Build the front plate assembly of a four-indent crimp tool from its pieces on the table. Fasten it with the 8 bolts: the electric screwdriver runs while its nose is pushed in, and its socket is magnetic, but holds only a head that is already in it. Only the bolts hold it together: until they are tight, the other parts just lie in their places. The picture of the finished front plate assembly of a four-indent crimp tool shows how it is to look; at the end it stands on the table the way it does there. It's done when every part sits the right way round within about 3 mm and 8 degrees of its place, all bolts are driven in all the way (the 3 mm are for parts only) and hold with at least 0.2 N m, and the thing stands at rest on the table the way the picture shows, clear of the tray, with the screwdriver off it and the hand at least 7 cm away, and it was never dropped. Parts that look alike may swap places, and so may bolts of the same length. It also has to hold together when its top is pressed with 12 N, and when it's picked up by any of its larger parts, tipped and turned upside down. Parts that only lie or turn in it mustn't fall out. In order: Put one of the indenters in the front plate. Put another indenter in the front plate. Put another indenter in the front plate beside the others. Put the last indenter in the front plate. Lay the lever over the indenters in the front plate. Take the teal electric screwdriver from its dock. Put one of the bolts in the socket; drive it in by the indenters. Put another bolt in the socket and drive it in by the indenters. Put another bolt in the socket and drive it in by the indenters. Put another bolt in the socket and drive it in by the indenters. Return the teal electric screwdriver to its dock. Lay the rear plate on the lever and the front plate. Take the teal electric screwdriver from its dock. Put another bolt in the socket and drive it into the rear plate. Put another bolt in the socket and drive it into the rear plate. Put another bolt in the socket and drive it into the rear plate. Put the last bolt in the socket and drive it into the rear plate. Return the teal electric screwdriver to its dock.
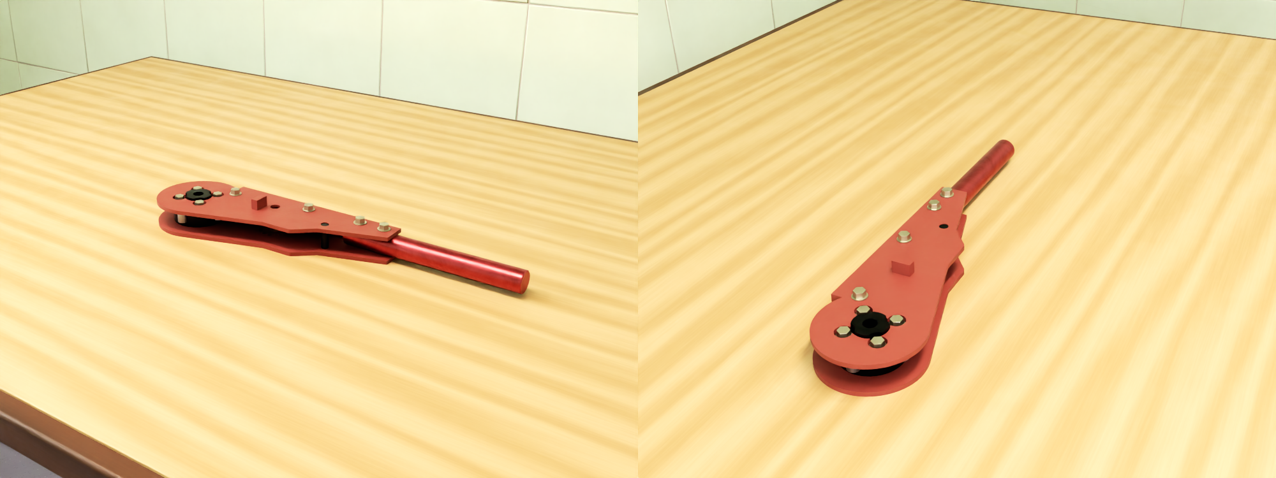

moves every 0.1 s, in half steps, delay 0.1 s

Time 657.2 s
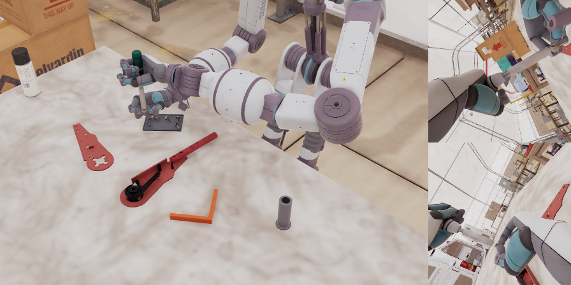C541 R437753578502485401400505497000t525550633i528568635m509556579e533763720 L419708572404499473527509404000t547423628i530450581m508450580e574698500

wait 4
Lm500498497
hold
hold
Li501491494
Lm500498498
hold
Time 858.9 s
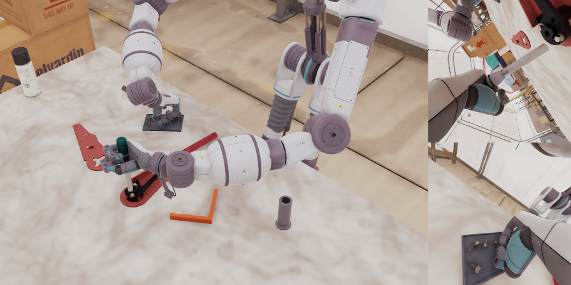C541 R449799623500600501569499572000t524546632i527571634m509554586e435710704 L409747516404497472528505404000t547423628i530448580m508450580e577739531

R500502500t501503499i501496498m500500496
Rm500500496
Rm500500497
Rm500501497
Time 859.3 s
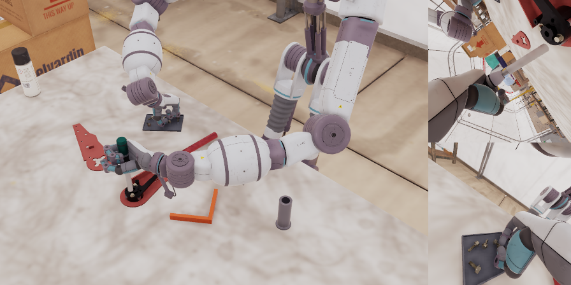C541 R449799623500600501569499572000t524546631i528570634m509554581e435710704 L409747516404497472528505404000t547423628i530448580m507450580e577739531

hold
R500500500m500502499
Li500492494
R500502500
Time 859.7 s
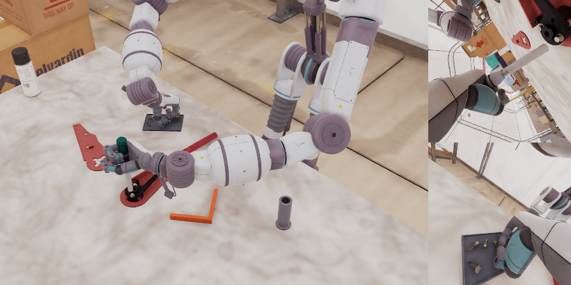C541 R449799623500600501569499572000t524546631i528570634m509555579e435710704 L409747516404497472528505404000t547423628i530448580m507450580e577739531

Rt500503500
Rt500501501i500497499
Rt500502500i500496498 Lm501500500
R501502502 Li502493494
